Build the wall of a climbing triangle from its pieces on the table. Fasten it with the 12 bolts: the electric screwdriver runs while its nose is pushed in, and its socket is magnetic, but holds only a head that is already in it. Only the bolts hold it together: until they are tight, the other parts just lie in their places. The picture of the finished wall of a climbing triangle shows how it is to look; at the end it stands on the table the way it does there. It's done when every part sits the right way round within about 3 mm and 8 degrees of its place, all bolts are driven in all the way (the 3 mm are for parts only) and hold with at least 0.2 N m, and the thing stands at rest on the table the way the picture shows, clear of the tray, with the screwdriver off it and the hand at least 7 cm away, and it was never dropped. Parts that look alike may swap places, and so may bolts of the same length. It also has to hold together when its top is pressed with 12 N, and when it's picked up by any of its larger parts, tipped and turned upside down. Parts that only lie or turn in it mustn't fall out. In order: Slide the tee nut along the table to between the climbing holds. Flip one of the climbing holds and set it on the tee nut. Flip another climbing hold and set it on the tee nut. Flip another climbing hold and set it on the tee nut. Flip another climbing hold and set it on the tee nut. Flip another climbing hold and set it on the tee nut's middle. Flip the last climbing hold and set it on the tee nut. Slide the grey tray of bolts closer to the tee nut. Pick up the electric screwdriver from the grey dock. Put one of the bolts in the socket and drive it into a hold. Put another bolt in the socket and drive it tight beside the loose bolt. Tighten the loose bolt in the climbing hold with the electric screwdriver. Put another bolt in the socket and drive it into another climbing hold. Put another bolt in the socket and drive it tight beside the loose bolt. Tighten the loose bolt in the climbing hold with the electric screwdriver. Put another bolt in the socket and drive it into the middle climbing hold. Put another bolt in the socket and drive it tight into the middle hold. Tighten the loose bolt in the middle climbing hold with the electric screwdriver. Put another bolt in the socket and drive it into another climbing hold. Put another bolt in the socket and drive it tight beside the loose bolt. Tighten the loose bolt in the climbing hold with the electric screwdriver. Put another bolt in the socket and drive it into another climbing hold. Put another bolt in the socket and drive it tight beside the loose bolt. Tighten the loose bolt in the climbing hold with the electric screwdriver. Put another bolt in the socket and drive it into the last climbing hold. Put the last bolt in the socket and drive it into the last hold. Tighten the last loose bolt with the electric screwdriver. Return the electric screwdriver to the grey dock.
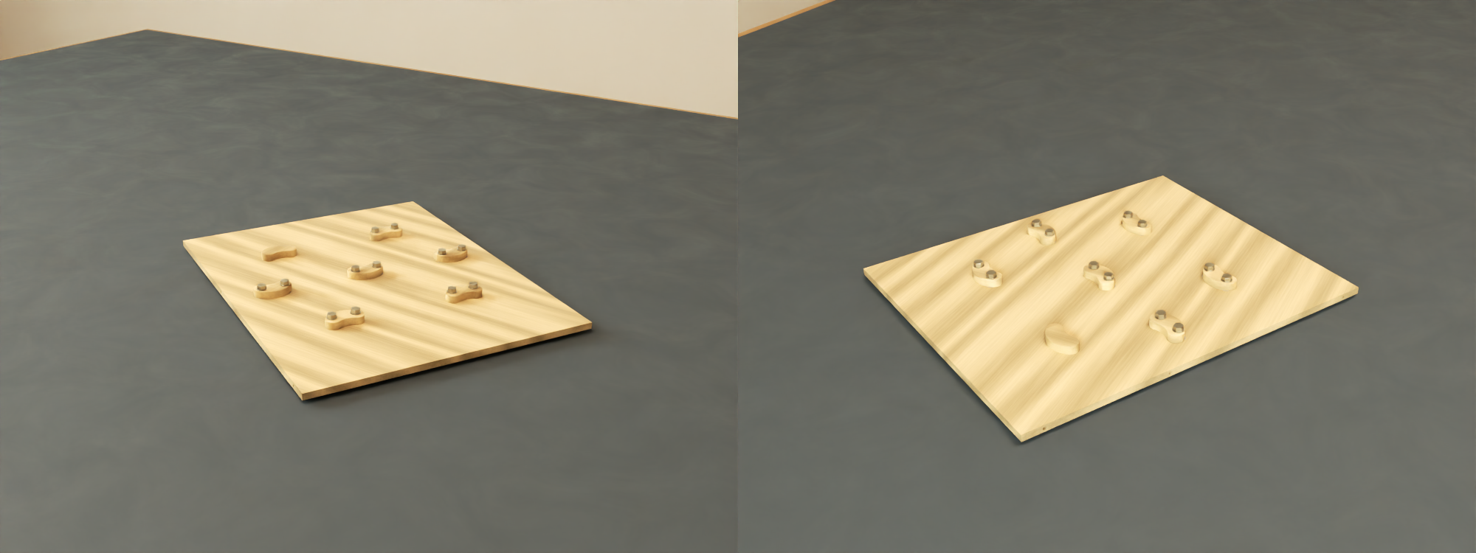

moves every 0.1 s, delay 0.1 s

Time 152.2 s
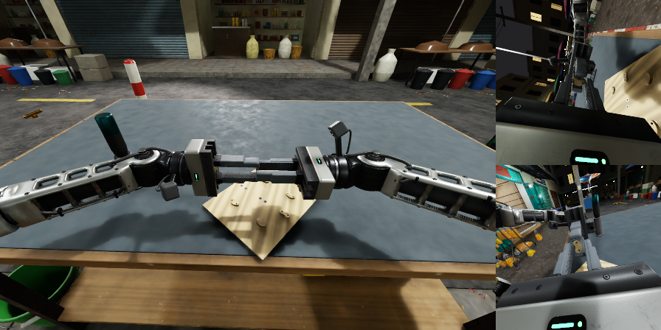C538 R504559323400500502502500600013e613551274 L506558323600500497500600500026e392555283

hold
hold
hold
hold
hold
hold
hold
hold
hold
hold
L500500499
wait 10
L500500500500501500515
hold
L500500500
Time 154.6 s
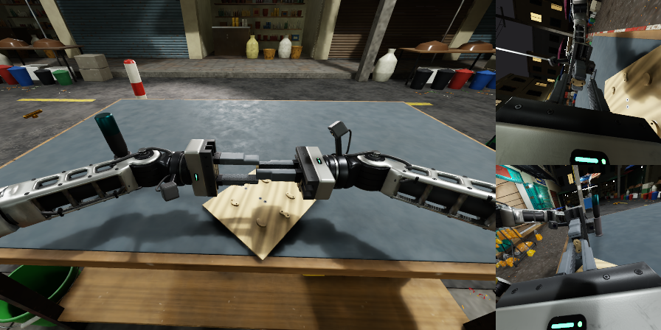C538 R504559323400500503503500600013e613551274 L506558323600500496500600500041e392555283

hold
hold
R503500499 L496500500
R506500499 L490500500
R510502500497500495500 L481500500
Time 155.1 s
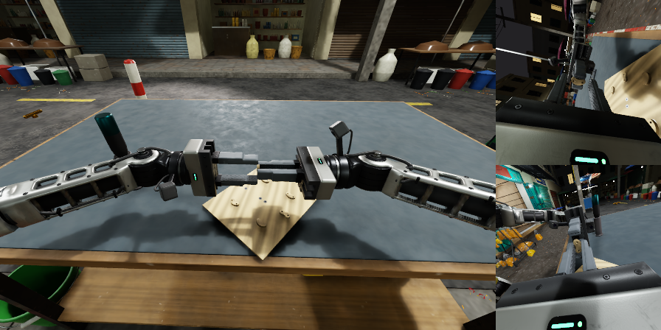C538 R505559323400500503503500600013e613551274 L504558323600500496500600500041e392555282

R512506502493501488500 L472499499
R508511504490501479500 L462499494
R503515506487502472500 L456499487
R499516508485504469500 L452500484
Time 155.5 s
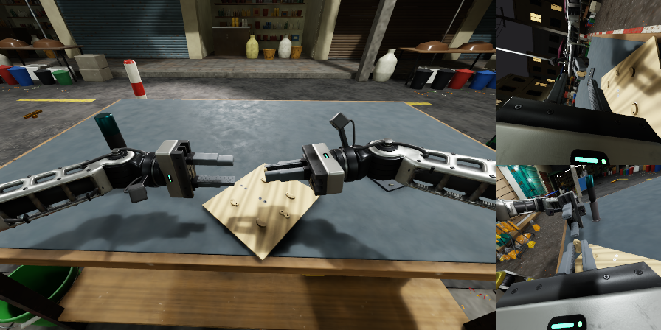C538 R509562324403523502505510599013e615542274 L491558321600500497500600500041e385553275

R498516508485507468500e478438519 L451502483500500500500
R498515507486508468500 L452502483
R499514508488510468500 L452500481
R500515508489511468500 L452499480
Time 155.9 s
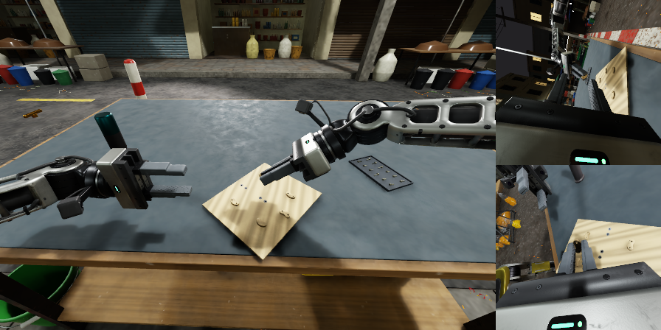C538 R508568328424564502523525594013e606517282 L470558314600500497500600500041e376547259

R501514507490512468500e444447512 L452500479
R502514507491513468500 L453501480
R503514507493514469500e443475511 L454501482
R502516507495514469500e448493514 L453502486500500502500
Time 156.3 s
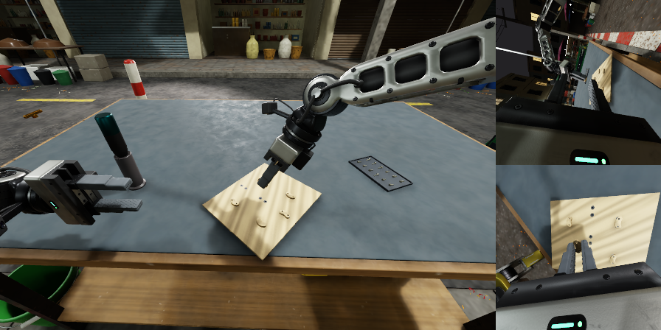C538 R509575331462592501550520584013e583496287 L450558305600500497500600500041e371536244

R501518506496514470500e450506516 L451503490501500505504
R500521504498511478500e464514515 L449506497502500509500
R501523502499506488500e483518513 L450508505503499513500
R501519501500502496500 L453509516504499518500
